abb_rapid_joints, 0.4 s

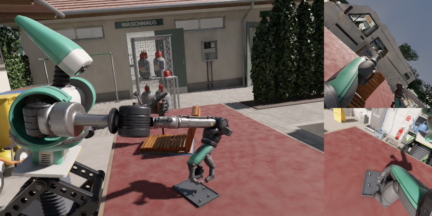R joints 99 21 -106 49 97 -112 -154, 563 -264 36, 9 -29 -95, -99 -12 -5, 0, tips 17 36 106, 18 58 108, 6 43 74, -10 40 66, -21 39 59. L joints -1 37 14 119 119 -31 16, 510 220 224, 25 -97 8, -96 -26 -14, 0, tips 67 -95 79, 21 -45 79, 5 -43 78, -11 -36 74, -28 -43 75. Torso joints 177. Base. Camera 361 -936 481, 11 97 -22, 99 -14 -9
T_ROB_R: MoveAbsJ [98.6,21.1,-105.9,48.8,97.0,-112.4,-154.0], vmax, fine, tool0;
T_ROB_R: g_MoveTo 0.0;
T_ROB_R: Set_thumb [17.4,35.9,106.0];
T_ROB_R: Set_index [18.5,58.4,107.7];
T_ROB_R: Set_middle [6.4,43.2,74.2];
T_ROB_R: Set_ring [-10.0,39.8,65.9];
T_ROB_R: Set_little [-21.5,38.8,59.4];
T_ROB_L: MoveAbsJ [-1.2,37.4,14.0,119.1,119.1,-31.3,15.9], vmax, fine, tool0;
T_ROB_L: g_MoveTo 0.0;
T_ROB_L: Set_thumb [66.6,-95.0,79.4];
T_ROB_L: Set_index [21.5,-45.0,78.5];
T_ROB_L: Set_middle [4.6,-42.5,77.7];
T_ROB_L: Set_ring [-11.2,-35.7,73.6];
T_ROB_L: Set_little [-28.5,-42.5,74.8];
Set_torso [177.3];
Set_base [0.0,0.0,0.0];

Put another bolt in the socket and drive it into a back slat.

T_ROB_R: MoveAbsJ [97.5,19.7,-106.4,46.6,95.7,-111.7,-155.7], vmax, fine, tool0;
T_ROB_R: Set_index [18.5,58.2,107.6];
T_ROB_R: Set_middle [6.3,43.4,73.7];
T_ROB_R: Set_ring [-10.1,39.7,65.9];
T_ROB_R: Set_little [-21.3,38.7,59.5];
T_ROB_L: MoveAbsJ [-1.1,36.4,13.8,118.7,119.6,-31.7,15.4], vmax, fine, tool0;
T_ROB_L: g_MoveTo 0.2;
T_ROB_L: Set_thumb [64.9,-95.8,79.3];
T_ROB_L: Set_index [21.5,-44.5,75.2];
T_ROB_L: Set_middle [4.9,-43.3,74.6];
T_ROB_L: Set_ring [-11.2,-36.7,69.8];
T_ROB_L: Set_little [-28.6,-42.4,73.6];
Set_base [-0.1,-0.1,0.0];
